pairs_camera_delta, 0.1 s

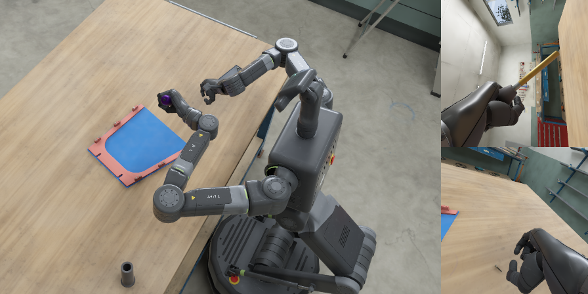R -68 -198 2079, -35 60 72, -36 -79 49, 4, tips 18 33 106, 18 61 107, 7 43 74, -10 40 66, -21 39 59. L -231 -152 1736, -97 8 25, 5 99 -11, 0, tips 36 -63 103, 20 -35 71, 6 -34 71, -9 -30 67, -21 -29 65. Base. Camera 1631, 12 -58 -80

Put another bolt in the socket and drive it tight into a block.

R: position x=-1 y=+2 z=-3 rotation rx=+0.2 ry=+0.1 rz=+0.0 grip=-1 thumb thumb_x=+0 thumb_y=+0 thumb_z=+0 index index_x=+0 index_y=+0 index_z=+0 middle middle_x=+0 middle_y=+0 middle_z=+0 ring ring_x=+0 ring_y=+0 ring_z=-1 little little_x=+0 little_y=+0 little_z=+0 | L: position x=-2 y=+3 z=-3 rotation rx=+0.2 ry=+0.4 rz=-0.1 thumb thumb_x=-1 thumb_y=-2 thumb_z=-1 index index_x=+2 index_y=-9 index_z=-14 middle middle_x=+0 middle_y=-9 middle_z=-14 ring ring_x=-2 ring_y=-11 ring_z=-14 little little_x=-1 little_y=-10 little_z=-18 | base forward=+0 left=+1 turn_left=+0.0
